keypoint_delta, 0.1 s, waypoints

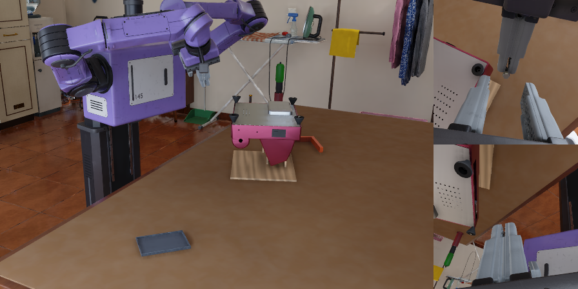R -32 277 1361, 11 82 56, -92 29 -25, 3. L -54 252 1407, 38 77 -52, -92 29 -25, 38. Base. Camera 587, 0 33 94, 100 -1 0

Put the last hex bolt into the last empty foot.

R501500500494501499502499501 L502502498519494505481506495 B500500500
